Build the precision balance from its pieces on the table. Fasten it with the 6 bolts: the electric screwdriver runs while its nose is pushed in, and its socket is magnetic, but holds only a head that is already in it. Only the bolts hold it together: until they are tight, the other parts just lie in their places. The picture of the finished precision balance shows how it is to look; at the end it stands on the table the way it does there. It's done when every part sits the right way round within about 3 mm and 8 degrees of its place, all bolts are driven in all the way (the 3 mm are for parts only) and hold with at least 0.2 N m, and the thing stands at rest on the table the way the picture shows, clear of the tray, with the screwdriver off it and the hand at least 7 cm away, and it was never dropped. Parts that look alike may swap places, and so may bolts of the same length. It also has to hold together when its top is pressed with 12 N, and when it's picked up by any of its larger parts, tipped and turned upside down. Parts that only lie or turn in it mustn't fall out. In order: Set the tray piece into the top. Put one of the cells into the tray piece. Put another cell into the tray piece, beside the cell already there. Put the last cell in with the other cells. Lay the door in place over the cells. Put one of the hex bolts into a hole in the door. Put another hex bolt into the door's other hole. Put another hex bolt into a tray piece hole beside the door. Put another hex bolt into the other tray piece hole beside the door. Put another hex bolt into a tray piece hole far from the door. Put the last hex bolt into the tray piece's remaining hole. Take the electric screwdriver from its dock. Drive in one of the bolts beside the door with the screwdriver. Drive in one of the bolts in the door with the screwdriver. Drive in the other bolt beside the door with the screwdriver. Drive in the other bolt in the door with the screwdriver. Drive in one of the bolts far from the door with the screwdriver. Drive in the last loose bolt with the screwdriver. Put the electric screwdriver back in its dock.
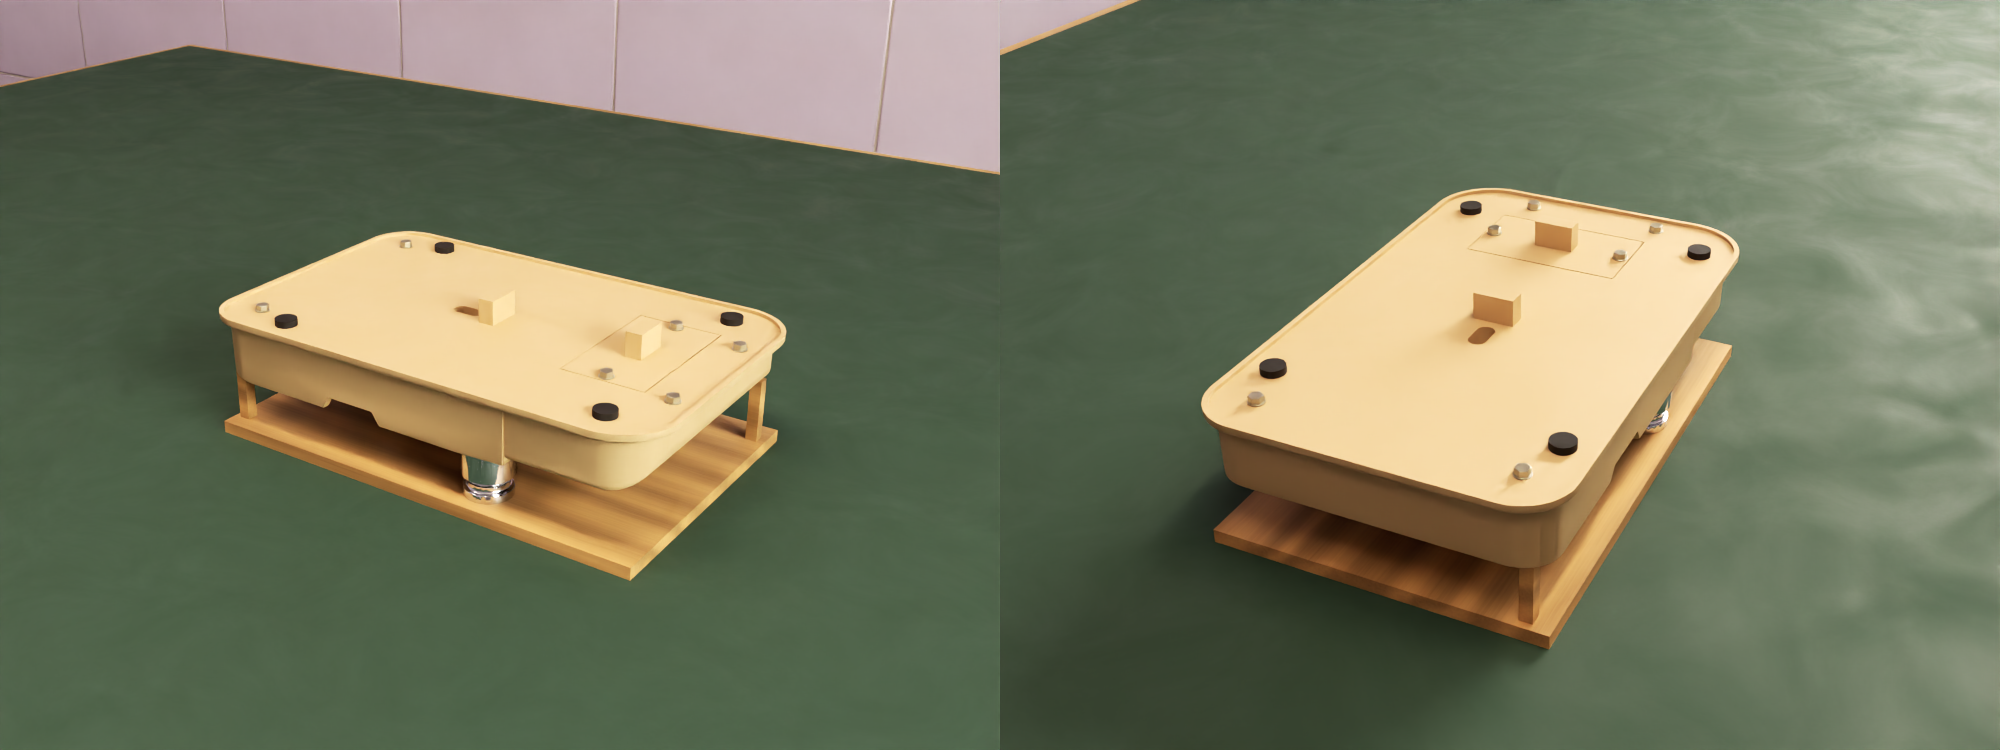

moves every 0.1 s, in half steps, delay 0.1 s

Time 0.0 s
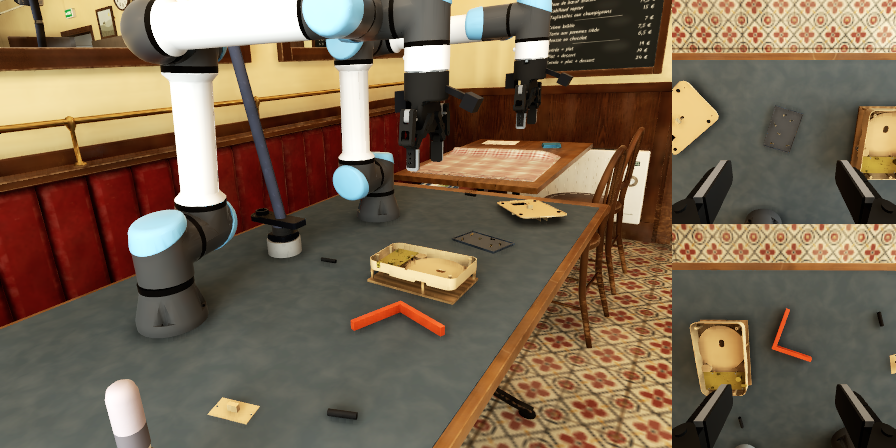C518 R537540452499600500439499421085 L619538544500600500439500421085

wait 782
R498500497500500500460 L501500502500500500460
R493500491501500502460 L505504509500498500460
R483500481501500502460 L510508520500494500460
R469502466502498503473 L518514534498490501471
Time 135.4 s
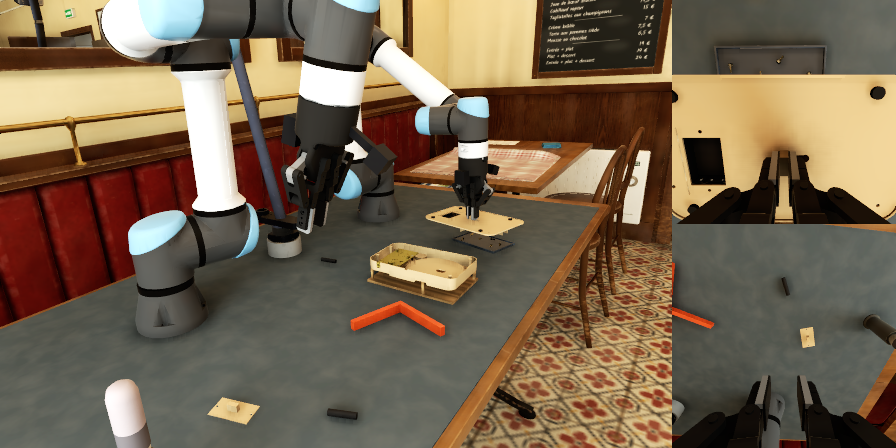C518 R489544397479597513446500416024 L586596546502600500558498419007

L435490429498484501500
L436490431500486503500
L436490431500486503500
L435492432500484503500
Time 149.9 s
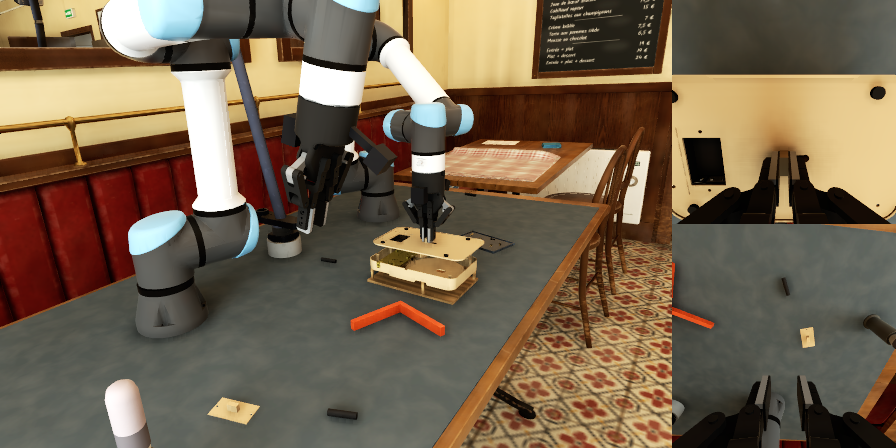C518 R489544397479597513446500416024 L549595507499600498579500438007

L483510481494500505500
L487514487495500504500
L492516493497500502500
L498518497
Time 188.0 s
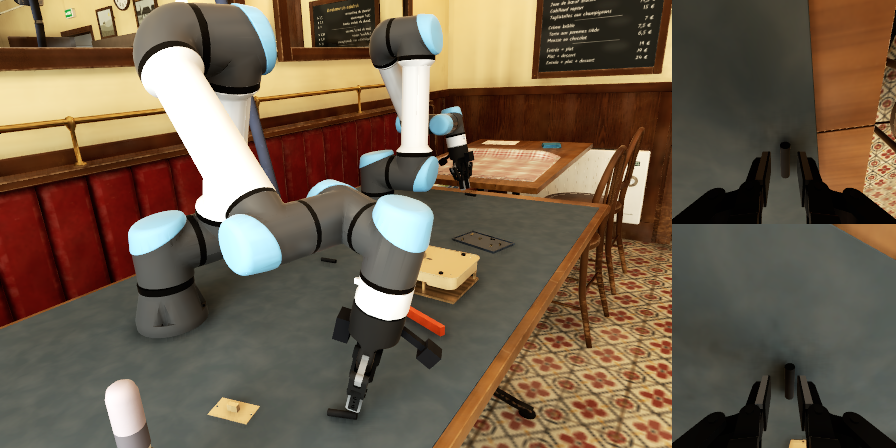C518 R500613391475597506474500404024 L621613691516597483573500568024

R501520492
R500516497
R500512500
R500508500
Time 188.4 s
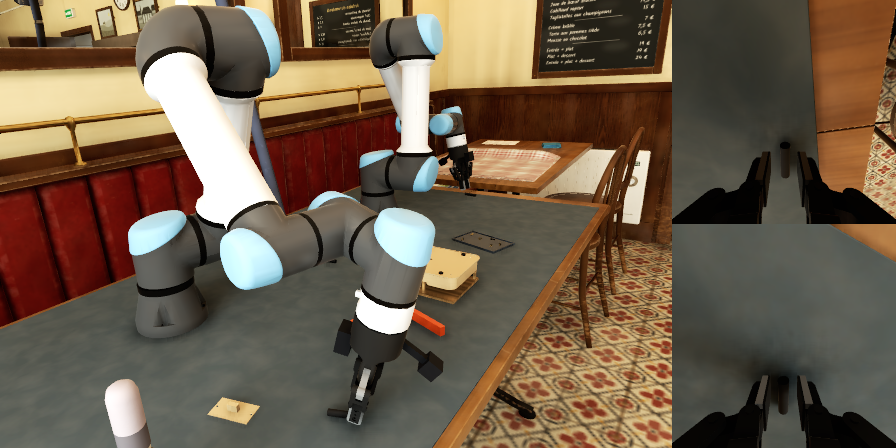C518 R500617390475597506474500403024 L621613691516597483573500568024

R500502500500500500476
R500500500
hold
hold
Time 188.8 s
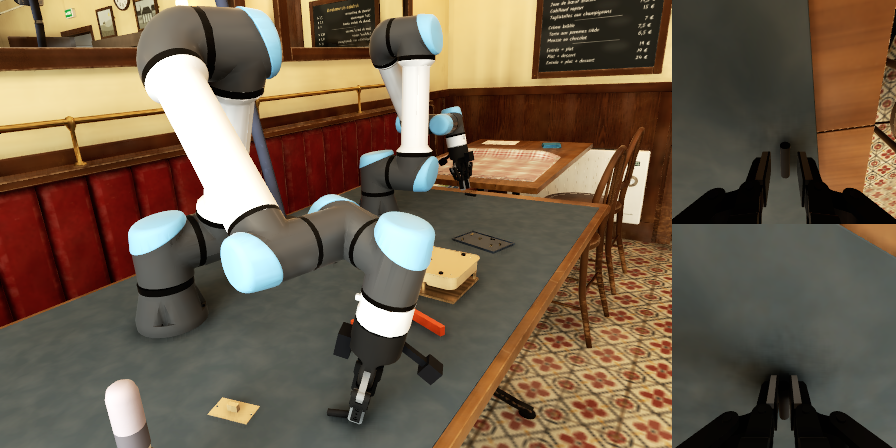C518 R500618390475597506474500403009 L621613691516597483573500568024

hold
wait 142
R500492500
R500484503
R503470510499504498500
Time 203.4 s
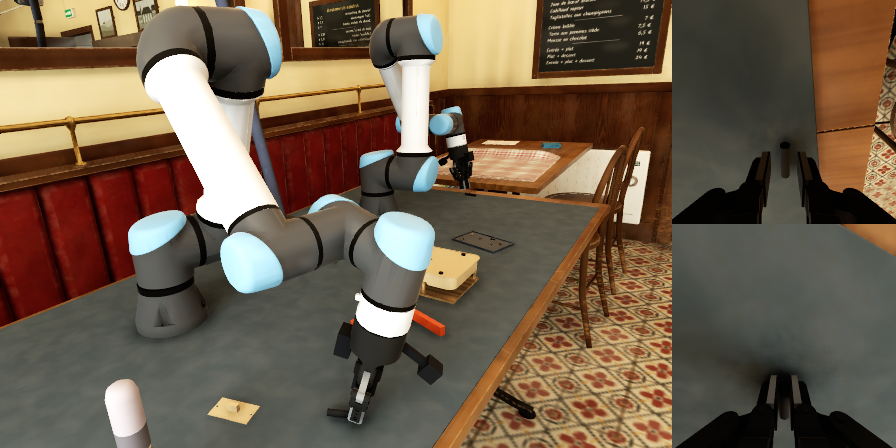C518 R500618390475597506474500403009 L621613691516597483573500568024

R504460522499510498500
R513456546500522497500
R519460571500534497500
R522460584499540496500
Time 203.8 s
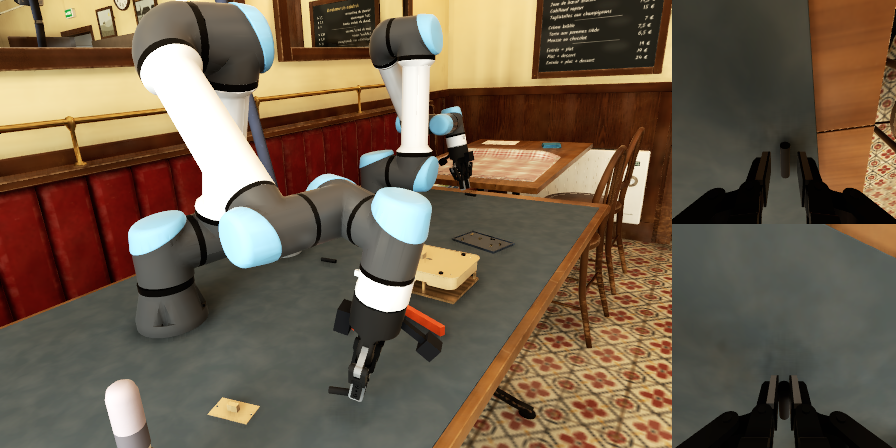C518 R502610395477597508466499406009 L621613691516597483573500568024

R519464587498542494500
R519466587498542494500
R520466588499542496500
R521464590499542496500
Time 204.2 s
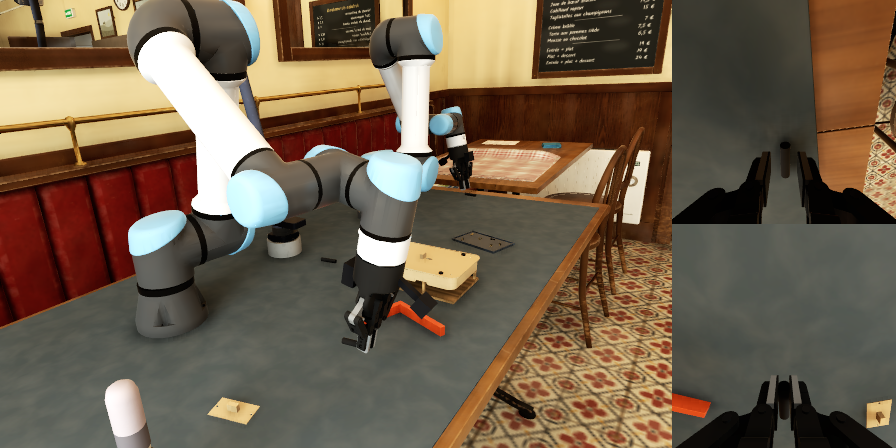C518 R506602414484598510439498421009 L621613691516597482573500568024

R522464587498542497500
R522468587498542497500
R521472590498544497500
R521478590495544496500
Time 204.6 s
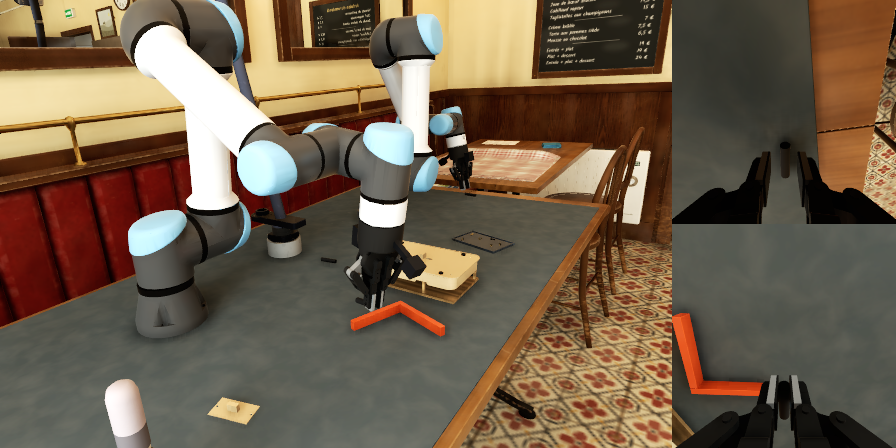C518 R511594433490599512417498444009 L621613691516597482573500568024

R521482590495544496500
R520486591496544498500
R520488591496544498500
R523494591496544498500
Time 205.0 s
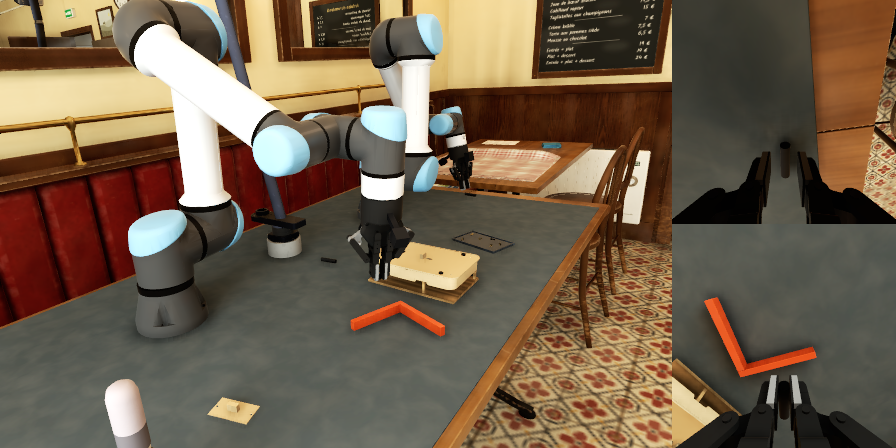C518 R516590453495599509403497476009 L621613691516597483573500568024

R526498596496546498500
R525504597494546499500
R525510594494544499500
R525514594494546499500
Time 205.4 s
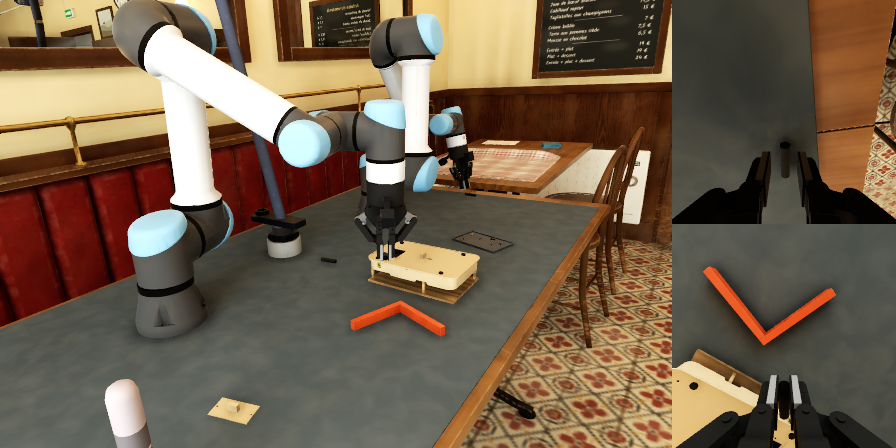C518 R521589474498600505401498510009 L621613691516597483573500568024

R524512593496546501500
R524514593496544501500
R524514590496544501500
R519516577498538501500
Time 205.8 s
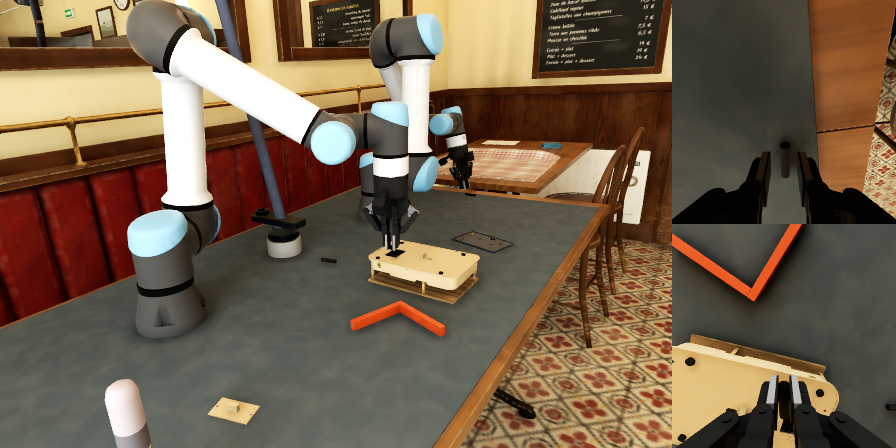C518 R526592494498600500410498543009 L621613691516597483573500568024

R515516562498530501500
R509516538500518500500
R502516516
R500512503502502499500
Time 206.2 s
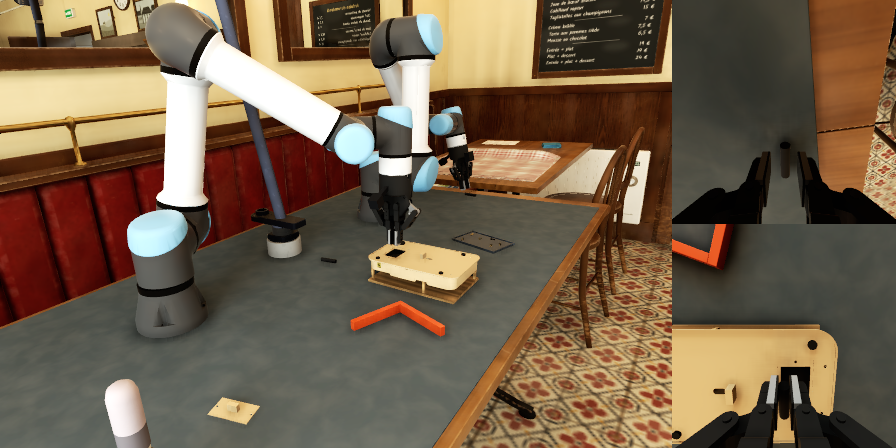C518 R529596508497600497422499562009 L621613691516597483573500568024

R500506500
hold
hold
hold
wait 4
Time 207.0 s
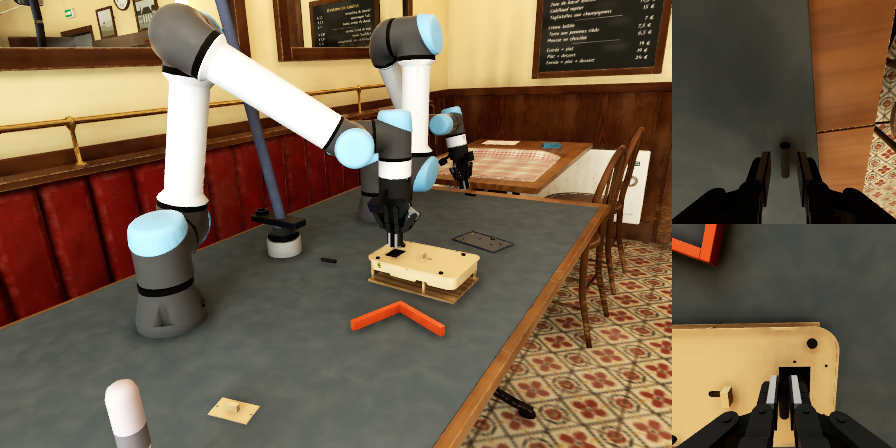C518 R529597508497600498422499563009 L621613691516597483573500568024

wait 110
R498504501
R498510501499500498500
R498516501500500497500
R500520500
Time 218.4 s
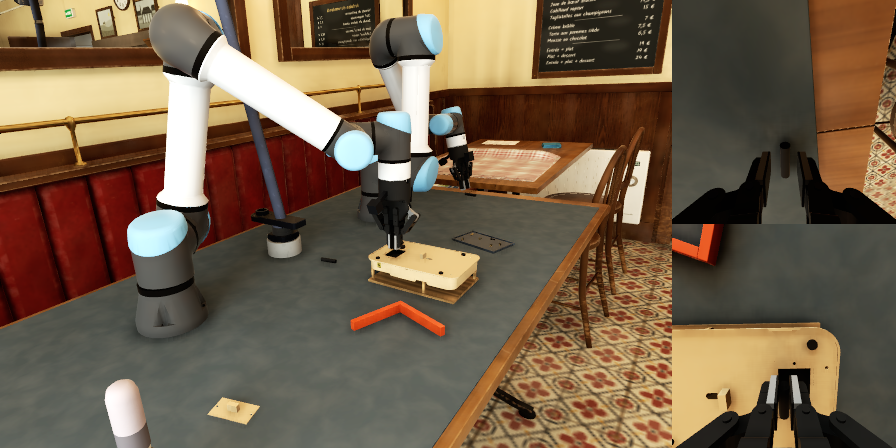C518 R529599508498600498422500563009 L621613691516597483573500568024

R500518500
R500514500
R500510500
R501508502
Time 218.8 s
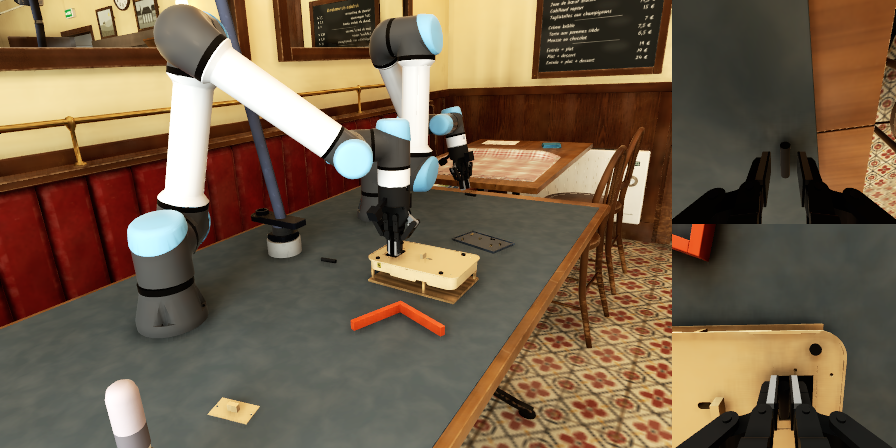C518 R529602508498600498422500563009 L621613691516597483573500568024

hold
R500502500
hold
R500500500
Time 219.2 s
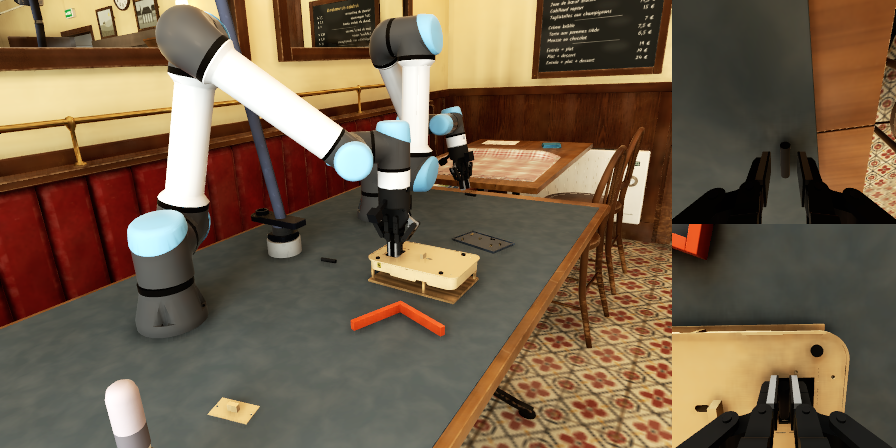C518 R529603508499600498422500563009 L621613691516597483573500568024

hold
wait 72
R500500500500500500514
R500500500500500500505
hold
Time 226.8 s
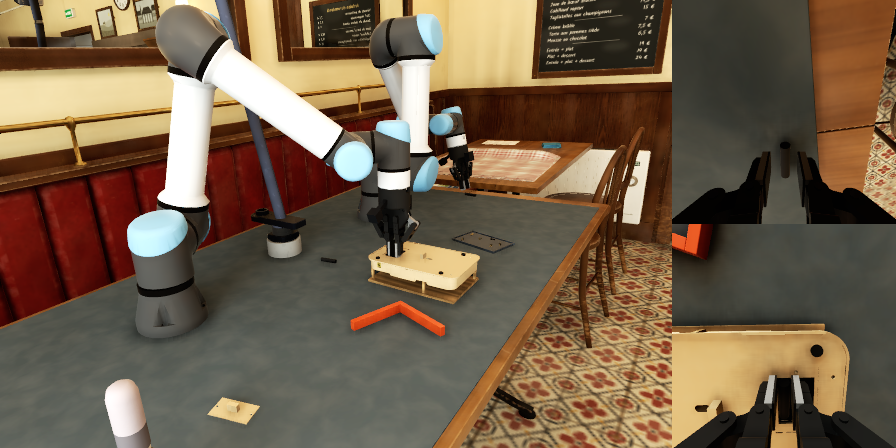C518 R529603508499600498422500563024 L621613691516597483573500568024

R500496500
R500488500500500500510
R495474504500494500500
R492462509502486499500
